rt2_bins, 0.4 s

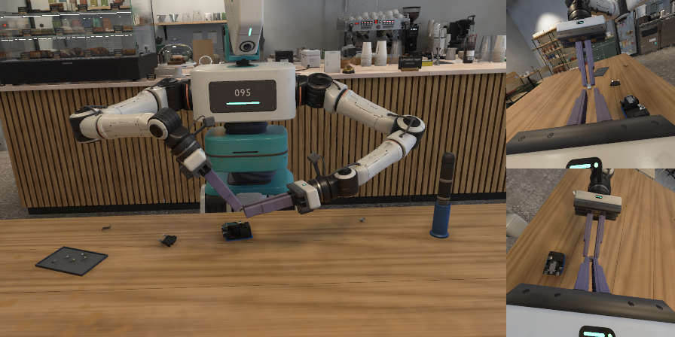R 471 -12 138, 3 61 -79, 97 18 18, 7. L 468 21 118, 21 -96 -18, -97 -18 -19, 17. Base. Camera 1406 72 552, -94 -4 -33, -3 100 -4

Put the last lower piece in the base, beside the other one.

0 122 127 127 110 110 151 254 114 157 133 140 123 127 143 128 128 128
